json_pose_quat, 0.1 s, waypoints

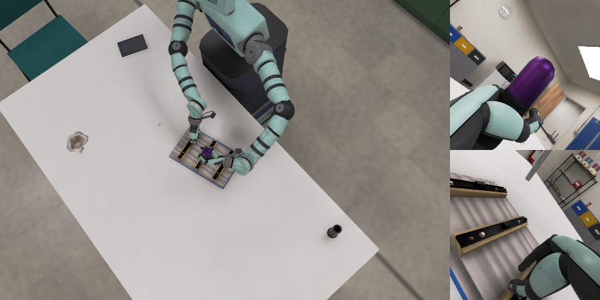R 523 272 37, 0 0 -100, 85 52 0, 7, tips 13 25 104, 13 54 105, 5 37 62. L 570 397 258, 3 -99 14, -99 -4 -11, 0, tips 31 -41 92, 17 -33 71, 4 -32 71. Base. Camera 832 984 1909, -19 -29 -94, -76 64 -5
{"right": {"position": [0.523, 0.272, 0.037], "rotation": [0.001, -0.490, -0.872, 0.000], "gripper": 0.007, "thumb": [0.013, 0.025, 0.104], "index": [0.013, 0.054, 0.105], "middle": [0.005, 0.037, 0.062]}, "left": {"position": [0.570, 0.397, 0.258], "rotation": [0.495, 0.442, -0.483, 0.571], "gripper": 0.000, "thumb": [0.031, -0.041, 0.092], "index": [0.017, -0.033, 0.071], "middle": [0.004, -0.032, 0.071]}, "base": [0.000, 0.000, 0.000]}

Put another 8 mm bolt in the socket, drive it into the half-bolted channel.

{"right": {"position": [0.523, 0.271, 0.037], "rotation": [0.003, -0.494, -0.870, 0.002], "thumb": [0.013, 0.025, 0.105]}, "left": {"position": [0.570, 0.397, 0.259], "rotation": [0.496, 0.441, -0.484, 0.570], "thumb": [0.030, -0.052, 0.087], "index": [0.017, -0.034, 0.056], "middle": [0.004, -0.032, 0.056]}, "base": [0.000, -0.001, 0.000]}
